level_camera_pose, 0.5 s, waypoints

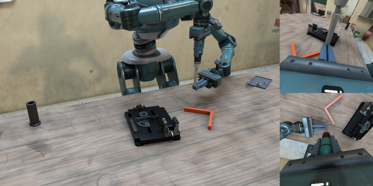R 258 382 1137, 0 100 -1, -61 -1 -79, 30. L 264 551 1141, -78 18 -60, -61 0 79, 3. Base. Camera 655, 0 45 89, 100 0 0
R564596534500600499439499421030 L566638535422518440439500579003 B500500500

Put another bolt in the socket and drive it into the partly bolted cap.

R564595535500600499439499421000 L566637535422517440439500579000
